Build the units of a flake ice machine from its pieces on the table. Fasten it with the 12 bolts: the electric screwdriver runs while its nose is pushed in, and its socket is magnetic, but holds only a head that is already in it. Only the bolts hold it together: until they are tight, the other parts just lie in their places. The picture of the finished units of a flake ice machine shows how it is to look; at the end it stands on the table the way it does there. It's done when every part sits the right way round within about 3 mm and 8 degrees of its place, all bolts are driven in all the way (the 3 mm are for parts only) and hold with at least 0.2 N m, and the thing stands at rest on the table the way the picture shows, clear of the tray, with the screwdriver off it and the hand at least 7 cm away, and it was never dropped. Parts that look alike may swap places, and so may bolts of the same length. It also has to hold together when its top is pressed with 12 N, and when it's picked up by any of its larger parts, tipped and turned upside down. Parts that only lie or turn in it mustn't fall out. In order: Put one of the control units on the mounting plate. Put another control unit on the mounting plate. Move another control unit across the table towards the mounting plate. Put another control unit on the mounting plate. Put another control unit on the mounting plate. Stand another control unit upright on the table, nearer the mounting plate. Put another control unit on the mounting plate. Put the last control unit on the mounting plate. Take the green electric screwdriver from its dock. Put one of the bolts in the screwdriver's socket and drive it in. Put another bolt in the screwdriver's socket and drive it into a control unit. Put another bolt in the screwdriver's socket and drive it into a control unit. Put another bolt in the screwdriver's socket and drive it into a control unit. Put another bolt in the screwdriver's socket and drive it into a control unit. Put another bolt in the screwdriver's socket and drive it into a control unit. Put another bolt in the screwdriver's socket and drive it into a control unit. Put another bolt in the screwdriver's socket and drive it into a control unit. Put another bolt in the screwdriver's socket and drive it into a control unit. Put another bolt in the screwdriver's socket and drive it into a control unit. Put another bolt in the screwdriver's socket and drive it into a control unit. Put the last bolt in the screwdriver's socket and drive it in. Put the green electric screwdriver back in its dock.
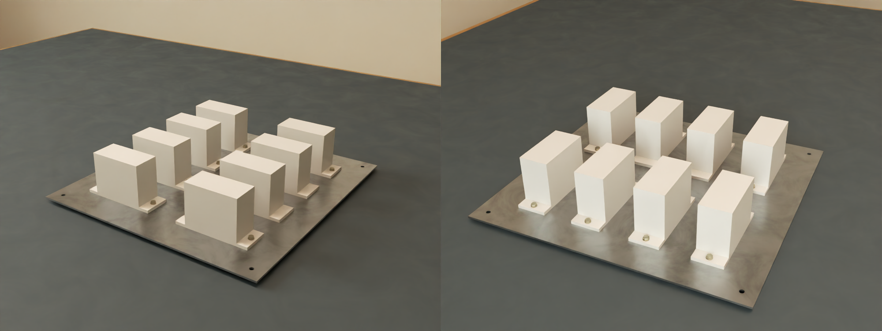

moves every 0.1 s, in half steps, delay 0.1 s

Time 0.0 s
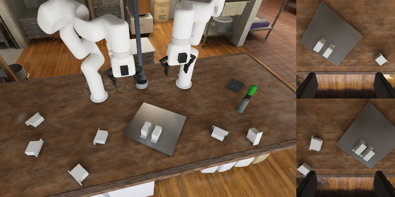C546 R473633402500600500598500522089e390579468 L534624413500600500598500522089e579577508

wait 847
R499502496500502500500 L504502499500498500466
R494510482496506501500 L516506495500488500500
R486522463492514503500 L533514490500474500500
R480534448490520503500 L549524485500462500500
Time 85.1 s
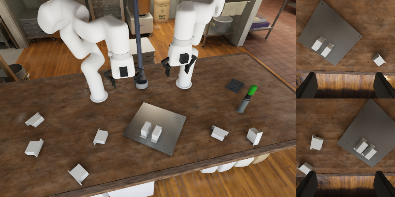C546 R472634399499600498598501519089e390579468 L537625412500600500596500528087e579577508

R473542435487524503500 L562532482500454500500
R466548423485526504500 L568536480500448500500
R464550421485526504500 L568538480499446498500
R457552422485528504500 L570540479499444498500
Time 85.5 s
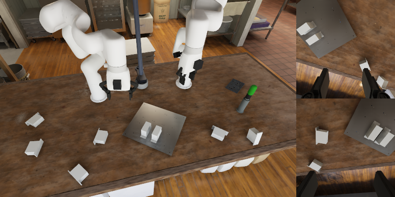C546 R466643385495599490600505500089e394578468 L550632408500600501580499560055e580577510

R453550423485526504500 L568538477497444500500
R452554426486524505500 L568536480498446501500
R451556427488522504500 L568536480500446500500
R448556429490520503500 L574536478500444500500
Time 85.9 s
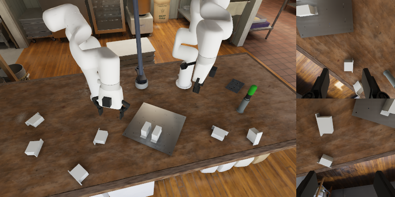C546 R457655368489598482598508480089e400577465 L565641404500600500548500588055e579577510

R442554429488522501500 L571536478499446498500
R443556433490520500500 L574534478499446498500
R444554437491520502500 L571536480500446500500
R442556439493520501500 L572538479500444500500
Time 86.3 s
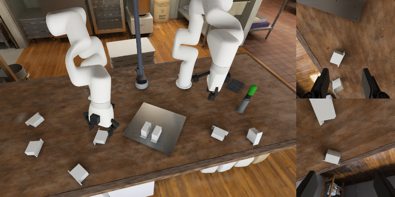C546 R444667353485596478593507465089e408576459 L581648399501600501508499600055e577576506

R445554439492518499500 L570536479497444500500
R439558441492520499500 L564536478499446498500
R439560444493518498500 L571538480499444498500
R438556449495518496500 L568538480500446500500
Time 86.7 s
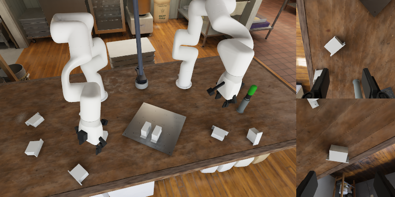C546 R432679341481595477587505451089e419578450 L596657395501600501466499594055e576576499

R442552454494516495500 L574536478497444500500
R453550463494514495500 L571534480497446500500
R462544474496510498500 L569532482500448500500
R478538484499506498500e521518471 L570534479500446500500
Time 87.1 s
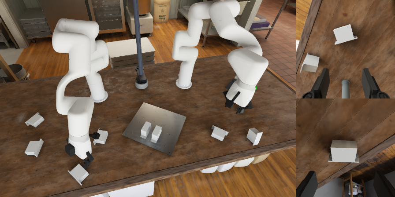C546 R421691332481595476581501441089e426583439 L612664390500600500430500571055e576577489

R487530490 L570538479499446498500
R496518495 L572538479499444498500
R499504498497500500500 L570536479498446501500
L570536479497446500500
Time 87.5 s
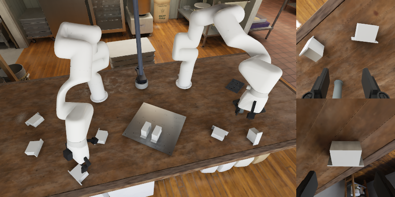C546 R418696330481595476580500440089e429586434 L627672386500600501407500537055e577581477

L568536480499446498500
R500500500 L570534479500446500500e509534440
L567534481498450501500
L558532483497458500500
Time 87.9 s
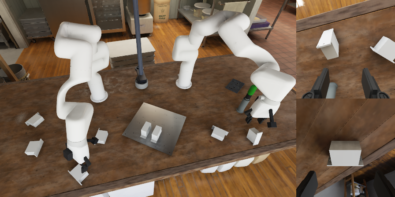C546 R418696330482595475580500440089e429586434 L643680381500600501400500497055e579588463

L542528485499466498500
L525528490500478500500
L516528495500488500500
L507516499
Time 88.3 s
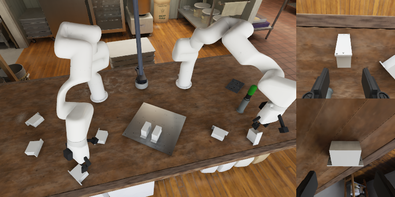C546 R418696330482595475580500440089e429586434 L651687379500600501403500474055e583594455

hold
L500500500
hold
hold
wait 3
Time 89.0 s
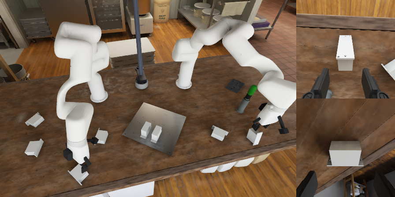C546 R418696330482595475580500440089e429586434 L651688379500600500403500474055e583595454

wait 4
R499512498
R499528498
R496544498
R496550495
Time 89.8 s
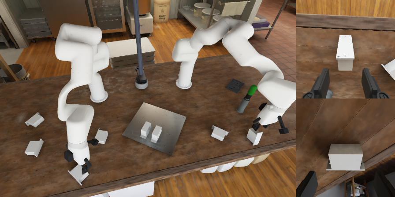C546 R418700330482595476580500440089e430587433 L651688379500600500403500474055e583595454

R494554495500502500500
R494546495
R495532496
R497524500
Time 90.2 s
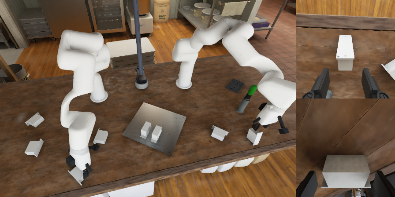C546 R416710329481595476579500439089e432592426 L651688379500600500403500474055e583595454

R499514498
hold
hold
R500500500500500500460
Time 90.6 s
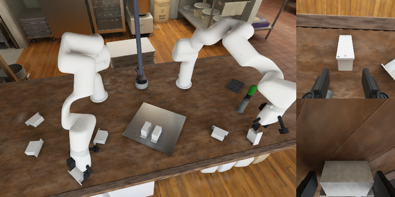C546 R416713328481595476579500439089e432593424 L651688379500600500403500474055e583595454

R500500500500500500460
R500500500500500500460
hold
R500500500500500500460
R500500500500500500460
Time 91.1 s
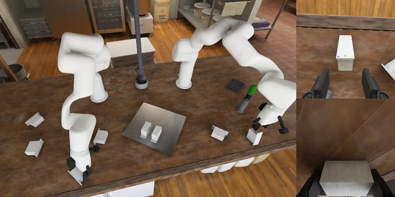C546 R416713328481595476579500439073e432593424 L651688379500600500403500474055e583595454

R498500501500500500490
R498500501500500500490
R498500501500500500490
hold
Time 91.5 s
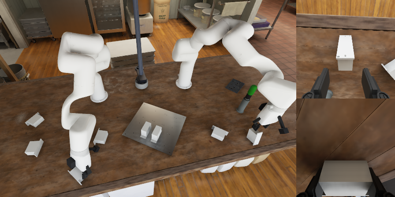C546 R416713328481595476579500439066e432593424 L651688379500600500403500474055e583595454

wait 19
R500498500
R500482500
R500460500502500499500
R502446499508502494500
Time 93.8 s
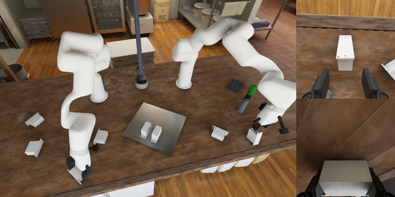C546 R416711329481595476579500439066e432592425 L651688379500600500403500474055e583595454

R501448504517502487500
R498464507525502480500
R496484508528502478500
R497498510530502477500
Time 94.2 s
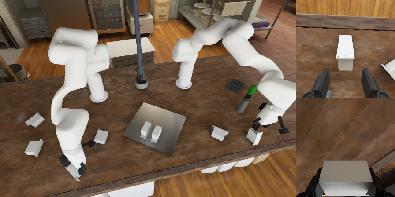C546 R416702329491599489578500438066e426589428 L651688379500600500403500474055e583595454

R497500510529504475500e486520465
R496496508530504474500
R499498508530502474500
R497496510529502475500
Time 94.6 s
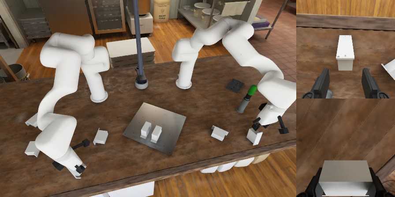C546 R415701332509599511577500436066e422592421 L651688379500600500403500474055e583595454

R497496510529504475500
R496496508529504475500
R496498508529504475500
R496498508528502474500
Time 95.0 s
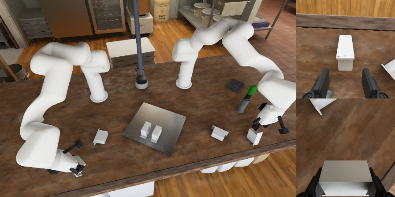C546 R414700334526591531575500434066e417600412 L651688379500600500403500474055e583595454

R496496508528502474500
R496498511530504474500
R493496513529506472500
R489496516528508474500
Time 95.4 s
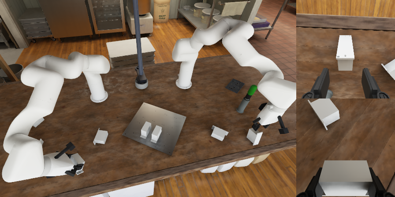C546 R414699336543577547574500432066e409611403 L651688379500600500403500474055e583595454

R487494515528508474500
R489494516526506472500
R486492518526508472500
R482490522526510472500
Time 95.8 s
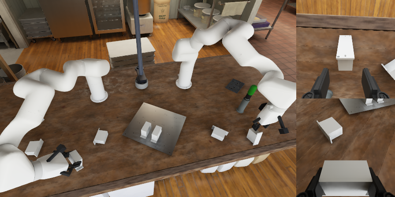C546 R411698339559557558570500429066e399625397 L651688379500600500403500474055e583595454

R476490528525512473500
R470488536519518475500
R462486542515522481500
R462506539510520487500
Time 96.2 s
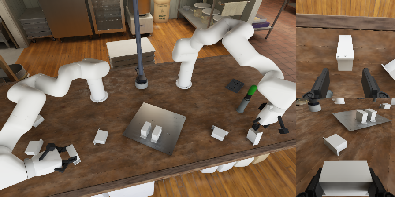C546 R405695346574535557562500421066e389633397 L651688379500600500403500474055e583595454

R475530530505514494500
R488542517502508499500e499504498
R492538506 L500500500
R500522500
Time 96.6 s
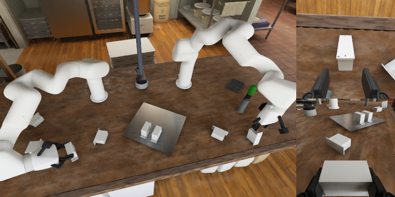C546 R400701351580530551554500416066e385630399 L651688379500600500403500474055e583595454

hold
L500500500
R500498500
hold
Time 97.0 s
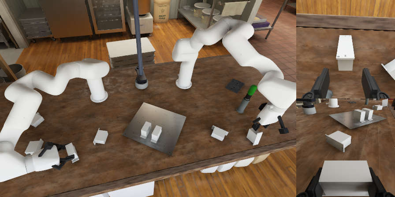C546 R400703351580531551554500416066e385631399 L651688379500600500403500474055e583595454

hold
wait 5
R500504500
R498512501
R498518501
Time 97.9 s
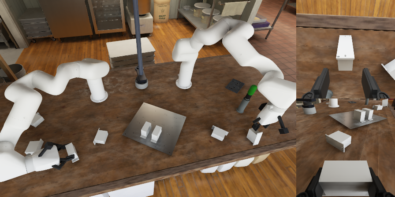C546 R400703351580531551554500416066e385631399 L651688379500600500403500474055e583595454

R500518500
R502516499
R500510500
R500508500
